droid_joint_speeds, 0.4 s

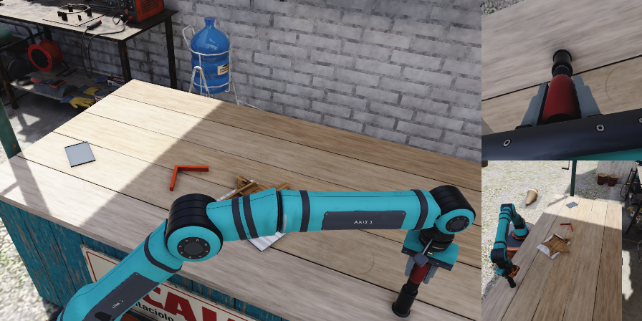R joints 63 35 54 -1 90 -59, 475 -837 918, -1 0 -100, 8 100 0, 34. Base. Camera -267 -667 1732, 73 32 -61, 41 -91 2

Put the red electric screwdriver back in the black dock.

[0.00, 0.00, 0.01, 0.00, -0.01, 0.00, 0.78, 0.000, 0.000, 0.000]
